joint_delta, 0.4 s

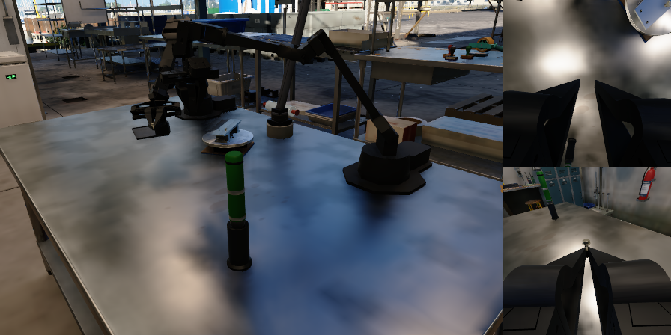R joints 41 26 102 -39 -24 -146, 484 -29 128, 52 80 -31, 83 -56 -4, 3. L joints 46 37 41 0 103 -59, 420 97 195, 0 0 -100, -97 26 0, 18. Camera 915 945 438, -58 -71 -40, -77 64 -3

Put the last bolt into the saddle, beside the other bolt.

R547537461441396517497
